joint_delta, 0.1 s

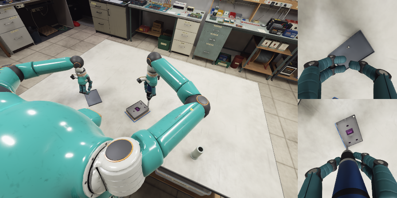R joints 86 49 -61 92 85 -95 15, 511 -137 950, 2 2 -100, 71 71 2, 27, tips 0 -23 145, 12 21 146, -12 21 146. L joints 50 64 -40 107 73 -91 -121, 436 286 835, -1 -4 -100, 98 21 -1, 5, tips 0 12 129, 12 -11 131, -12 -10 130. Torso joints 467. Base. Camera -33 -307 1530, 64 20 -74, 38 -92 8

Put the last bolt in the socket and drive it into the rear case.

R501500501501501499500485t500531485i500477491m500475489 L497499478498476510434499t500500500i500499500m500499500 B500500500
